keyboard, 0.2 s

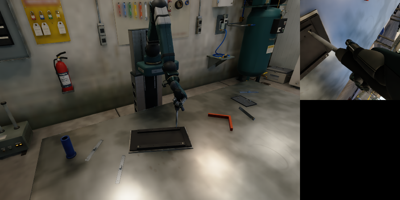R 97 417 692, -46 49 -75, 88 36 -31, 0, tips 67 96 77, 21 32 73, 5 33 71. Base. Camera 600, -2 47 88, 100 5 0

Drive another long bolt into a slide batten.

> f3 s2
